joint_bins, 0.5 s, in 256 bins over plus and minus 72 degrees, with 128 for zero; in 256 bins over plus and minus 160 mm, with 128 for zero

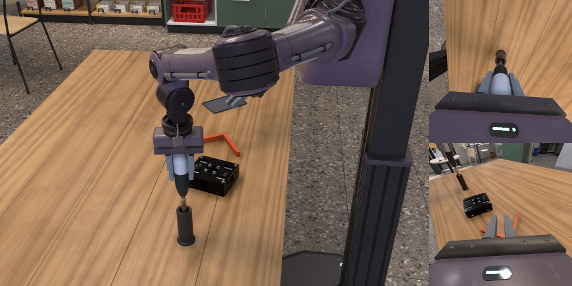R joints 41 86 -111 115 26 20 -134, 342 -221 143, 56 72 -42, 79 -61 0, 14. L joints 107 63 -124 119 -69 -1 63, 395 274 209, 0 -2 -100, 99 17 0, 35. Torso joints 815. Base. Camera 144 1197 896, 15 -83 -53, -99 -17 -3

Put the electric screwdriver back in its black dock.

129 130 128 130 127 128 128 33 115 125 128 122 137 121 124 0 124 128 128 128
